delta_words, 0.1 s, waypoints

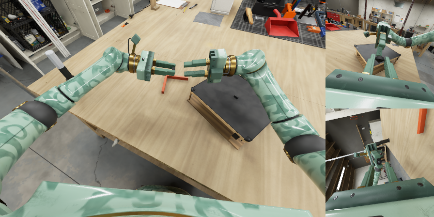R 90 307 371, -98 17 9, 17 98 -1, 32. L 34 312 377, 99 12 -9, -9 0 -100, 26. Base. Camera 1278, 0 84 55, 100 0 0

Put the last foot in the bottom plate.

R left 6 tipaway 0 L tipaway 0 close 3
